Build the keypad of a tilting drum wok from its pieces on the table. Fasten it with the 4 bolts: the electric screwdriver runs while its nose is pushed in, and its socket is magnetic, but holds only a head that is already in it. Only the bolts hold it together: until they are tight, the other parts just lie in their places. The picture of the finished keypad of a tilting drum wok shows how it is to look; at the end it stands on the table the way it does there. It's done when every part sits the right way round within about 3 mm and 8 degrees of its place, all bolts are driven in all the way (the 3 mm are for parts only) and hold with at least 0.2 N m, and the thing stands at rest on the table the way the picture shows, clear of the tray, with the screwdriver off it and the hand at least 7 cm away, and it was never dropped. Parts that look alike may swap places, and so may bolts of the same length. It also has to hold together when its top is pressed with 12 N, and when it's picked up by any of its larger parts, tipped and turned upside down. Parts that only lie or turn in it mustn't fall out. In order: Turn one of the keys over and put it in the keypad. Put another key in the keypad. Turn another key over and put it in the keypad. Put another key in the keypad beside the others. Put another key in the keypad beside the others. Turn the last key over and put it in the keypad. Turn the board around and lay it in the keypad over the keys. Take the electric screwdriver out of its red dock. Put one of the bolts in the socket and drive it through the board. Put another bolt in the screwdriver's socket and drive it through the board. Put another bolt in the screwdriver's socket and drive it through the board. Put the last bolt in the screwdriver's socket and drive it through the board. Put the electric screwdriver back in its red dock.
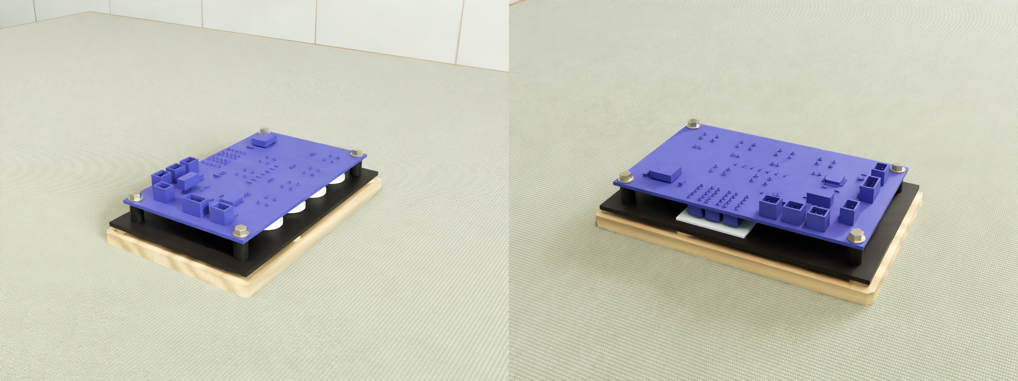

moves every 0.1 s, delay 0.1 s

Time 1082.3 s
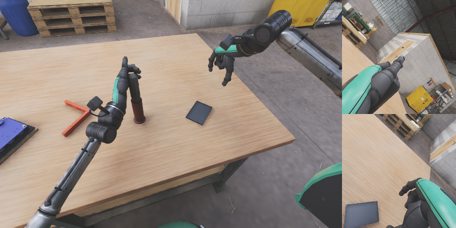C550 R542584365500600500460500592047t515504623i515590624m507543574r490540566l479539560e608558283 L479581355583489554556517419000t564404580i523420605m505416611r487422606l468431591e427600230 E482542

L469498501
L466498502
L469499501
L475500500
L485500499
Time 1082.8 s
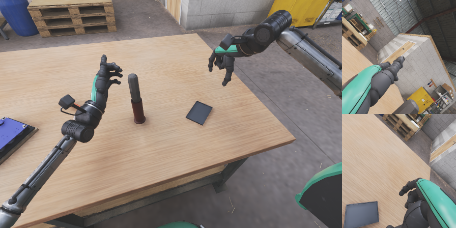C550 R542584365500600500460500592047t515504623i515590624m507543574r490540566l479539560e608558283 L463581355583489554556517419000t564404580i523420605m505416611r487422606l468431591e412594230 E482542

L494499500
L499499500
hold
hold
hold
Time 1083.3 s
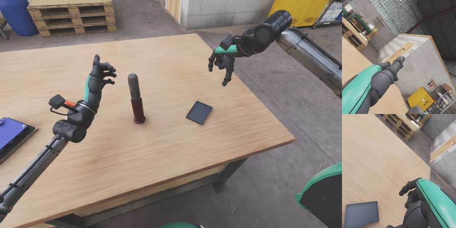C550 R542584365500600500460500592047t515504623i515590624m507543574r490540566l479539560e608558283 L459581355583489554556517419000t564404580i523420605m505416611r487422606l468431591e409592230 E482542

hold
hold
hold
hold
hold
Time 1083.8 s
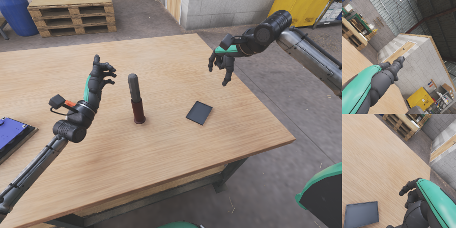C550 R542584365500600500460500592047t515504623i515590624m507543574r490540566l479539560e608558283 L459581355583489554556517419000t564404580i523420605m505416611r487422606l468431591e409592230 E482542

done
